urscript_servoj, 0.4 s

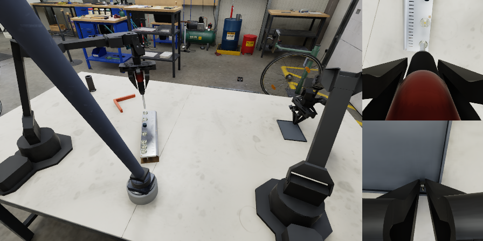R joints -13 34 81 -2 65 66, 538 -582 16, 0 -3 -100, 98 22 0, 6. L joints 45 16 74 2 88 68, 373 153 194, 0 -3 -100, -39 92 -3, 35. Camera -310 -211 571, 77 20 -60, 26 -97 1
servoj([-0.2195, 0.5865, 1.4143, -0.0275, 1.1305, 1.1440]) # right
rq_move(231) # right
servoj([0.7802, 0.2838, 1.2940, 0.0269, 1.5442, 1.1816]) # left
rq_move(121) # left

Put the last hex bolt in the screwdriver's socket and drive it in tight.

servoj([-0.2190, 0.5720, 1.4191, -0.0271, 1.1340, 1.1543]) # right
rq_move(250) # right
rq_move(164) # left
